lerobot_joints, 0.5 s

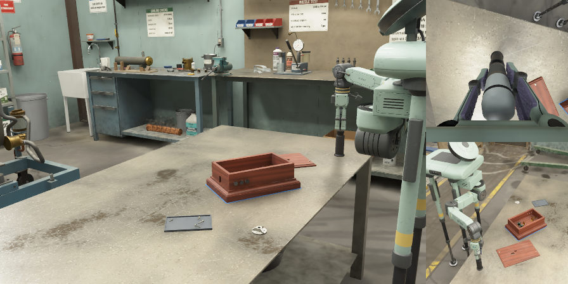R joints 99 103 -84 72 -79 100 142, 509 -537 909, 0 0 -100, -21 98 0, 35. Torso joints 587. Base. Camera -55 1309 1359, 55 -79 -27, -82 -57 -3
{"j1.pos": 99.1, "j2.pos": 103.0, "j3.pos": -84.1, "j4.pos": 71.7, "j5.pos": -79.5, "j6.pos": 99.6, "j7.pos": 141.9, "grip.pos": 29, "t1.pos": 586.7, "forward.pos": 0.0, "left.pos": 0.0, "turn_left.pos": 0.0}

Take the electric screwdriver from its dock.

{"j1.pos": 97.3, "j2.pos": 107.4, "j3.pos": -81.9, "j4.pos": 66.3, "j5.pos": -76.8, "j6.pos": 104.0, "j7.pos": 139.6, "grip.pos": 0, "t1.pos": 586.9, "forward.pos": 0.0, "left.pos": 0.0, "turn_left.pos": 0.0}
